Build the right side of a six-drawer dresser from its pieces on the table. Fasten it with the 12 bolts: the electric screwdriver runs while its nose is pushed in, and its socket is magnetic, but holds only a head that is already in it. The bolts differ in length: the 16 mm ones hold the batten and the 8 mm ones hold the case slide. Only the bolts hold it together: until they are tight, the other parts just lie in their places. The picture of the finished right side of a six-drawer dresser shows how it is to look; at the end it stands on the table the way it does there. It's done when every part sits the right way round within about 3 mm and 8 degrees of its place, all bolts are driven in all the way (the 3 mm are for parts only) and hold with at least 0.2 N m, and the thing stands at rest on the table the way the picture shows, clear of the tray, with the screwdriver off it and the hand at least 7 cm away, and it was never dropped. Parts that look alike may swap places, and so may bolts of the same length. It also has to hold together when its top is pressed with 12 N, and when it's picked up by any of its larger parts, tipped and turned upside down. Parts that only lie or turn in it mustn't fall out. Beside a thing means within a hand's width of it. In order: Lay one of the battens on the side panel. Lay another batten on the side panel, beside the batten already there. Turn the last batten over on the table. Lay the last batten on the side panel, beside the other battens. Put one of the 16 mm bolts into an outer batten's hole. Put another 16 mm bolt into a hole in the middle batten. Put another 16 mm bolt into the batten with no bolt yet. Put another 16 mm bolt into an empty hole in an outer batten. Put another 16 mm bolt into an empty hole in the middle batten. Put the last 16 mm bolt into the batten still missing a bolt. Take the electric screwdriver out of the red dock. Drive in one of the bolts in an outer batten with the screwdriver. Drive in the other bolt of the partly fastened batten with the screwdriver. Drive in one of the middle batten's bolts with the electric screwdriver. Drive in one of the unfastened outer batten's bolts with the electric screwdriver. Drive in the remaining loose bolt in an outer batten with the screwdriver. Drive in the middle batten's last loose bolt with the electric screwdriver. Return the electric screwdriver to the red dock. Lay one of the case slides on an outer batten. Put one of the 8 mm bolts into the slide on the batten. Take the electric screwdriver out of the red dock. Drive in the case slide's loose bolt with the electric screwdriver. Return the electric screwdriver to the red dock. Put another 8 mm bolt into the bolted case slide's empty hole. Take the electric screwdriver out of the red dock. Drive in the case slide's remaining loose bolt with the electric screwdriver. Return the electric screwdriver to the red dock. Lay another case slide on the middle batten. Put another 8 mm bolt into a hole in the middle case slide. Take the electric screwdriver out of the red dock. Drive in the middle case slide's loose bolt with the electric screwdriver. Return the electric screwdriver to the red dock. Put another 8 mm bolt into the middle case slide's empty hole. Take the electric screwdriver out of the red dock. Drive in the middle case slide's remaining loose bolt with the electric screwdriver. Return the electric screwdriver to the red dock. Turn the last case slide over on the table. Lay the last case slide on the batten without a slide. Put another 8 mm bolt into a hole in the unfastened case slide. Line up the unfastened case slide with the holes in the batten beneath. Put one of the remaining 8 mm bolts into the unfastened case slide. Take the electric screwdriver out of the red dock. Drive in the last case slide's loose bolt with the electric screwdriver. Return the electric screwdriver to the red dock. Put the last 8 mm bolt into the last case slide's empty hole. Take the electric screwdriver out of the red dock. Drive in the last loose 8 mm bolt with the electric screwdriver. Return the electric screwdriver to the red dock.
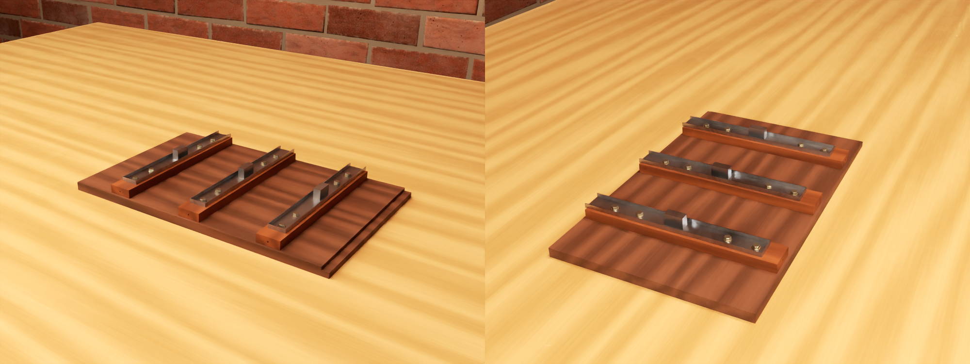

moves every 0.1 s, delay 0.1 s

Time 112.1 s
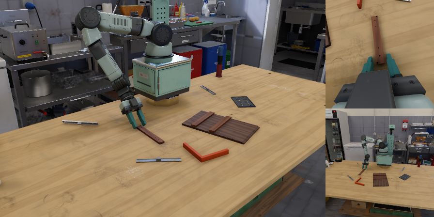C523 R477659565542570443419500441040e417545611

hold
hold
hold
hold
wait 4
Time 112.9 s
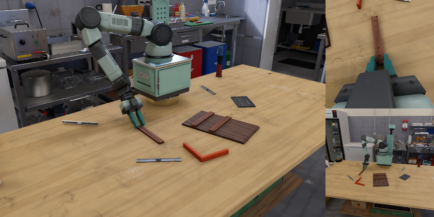C523 R477659565541570442419500442025e417545611

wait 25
R500497500502500501500
R500488499506500504500
R500478499510500507500
R500467500515499511500
R500461500519499513500
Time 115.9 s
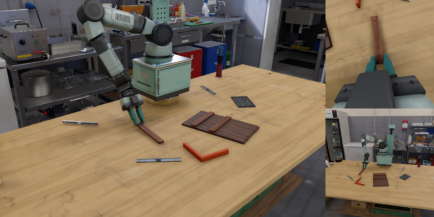C523 R477652565535580451419500442025e431525603

R501461500521500515500
R502463499522500516500
R502464498523500516500
R502465497524500517500
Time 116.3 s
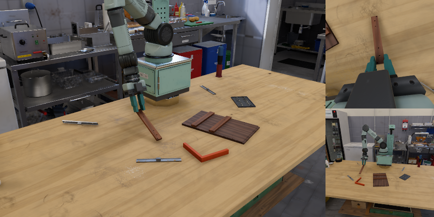C523 R478636565515597479419500441025e464499598

R503468498524500517500
R503472497525500518500
R501476496525500518500
R501481495525500519500
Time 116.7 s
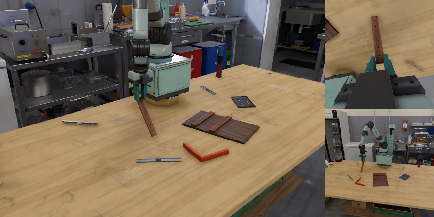C523 R479623564490598514419500441025e488494594

R502486494526500519500
R503492493526500519500
R505497491526500519500
R506502489525500519500
